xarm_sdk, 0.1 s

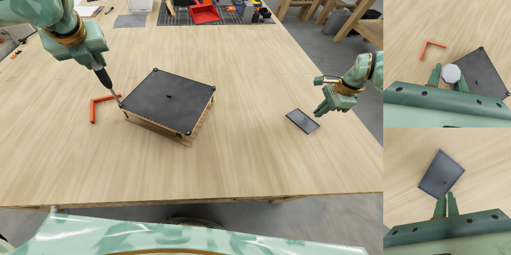R 590 -466 810, 0 0 -100, 100 -9 0, 6. L 530 315 1024, 44 24 -86, 48 -88 0, 28. Base. Camera 171 6 1276, 55 5 -84, 9 -100 0
right.set_servo_cartesian([590.2, -466.1, 810.1, -179.9, 0.3, 84.7])
right.set_gripper_position(48)
left.set_servo_cartesian([530.0, 314.8, 1023.6, -179.9, -30.1, 28.8])
left.set_gripper_position(220)
base.move(0.0, 0.0, 0.0)

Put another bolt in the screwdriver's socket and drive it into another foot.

right.set_servo_cartesian([590.7, -465.9, 810.2, -179.9, 0.3, 84.7])
right.set_gripper_position(63)
left.set_servo_cartesian([530.1, 315.2, 1019.7, -180.0, -29.9, 28.8])
left.set_gripper_position(0)
